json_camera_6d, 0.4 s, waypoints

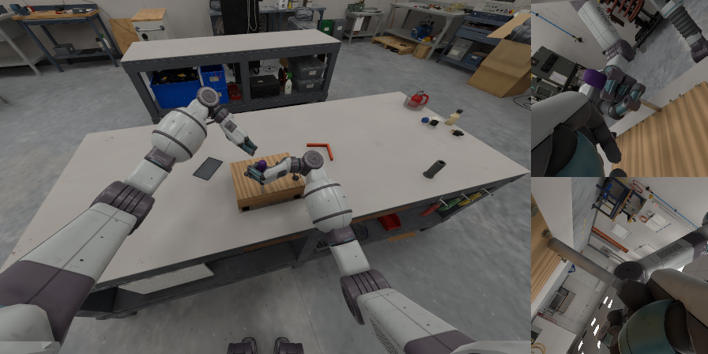R -76 -48 690, -89 -37 26, -45 61 -66, 0, tips 48 77 128, 30 51 81, 8 50 80. L -68 -110 768, 43 45 79, -62 -49 61, 1, tips 24 -43 133, 27 -74 135, 9 -54 93. Base. Head 0 50. Camera 713, 0 -64 -77
{"right": {"position": [-0.076, -0.048, 0.690], "rotation": [-0.089, 0.699, 0.709, -0.446, 0.609, -0.656], "gripper": 0.000, "thumb": [0.048, 0.077, 0.128], "index": [0.030, 0.051, 0.081], "middle": [0.008, 0.050, 0.080]}, "left": {"position": [-0.068, -0.110, 0.768], "rotation": [-0.658, 0.749, -0.073, -0.621, -0.486, 0.615], "gripper": 0.001, "thumb": [0.024, -0.043, 0.133], "index": [0.027, -0.074, 0.135], "middle": [0.009, -0.054, 0.093]}, "base": [0.000, 0.000, 0.000], "head": [-0.001, 0.874]}

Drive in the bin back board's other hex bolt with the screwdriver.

{"right": {"position": [-0.075, -0.047, 0.689], "rotation": [-0.107, 0.694, 0.712, -0.446, 0.607, -0.658], "gripper": 0.000, "thumb": [0.047, 0.080, 0.126], "index": [0.032, 0.058, 0.073], "middle": [0.008, 0.053, 0.076]}, "left": {"position": [-0.068, -0.110, 0.769], "rotation": [-0.658, 0.749, -0.073, -0.621, -0.486, 0.615], "gripper": 0.001, "thumb": [0.024, -0.043, 0.133], "index": [0.027, -0.073, 0.135], "middle": [0.009, -0.054, 0.093]}, "base": [0.000, 0.000, 0.000], "head": [-0.001, 0.874]}
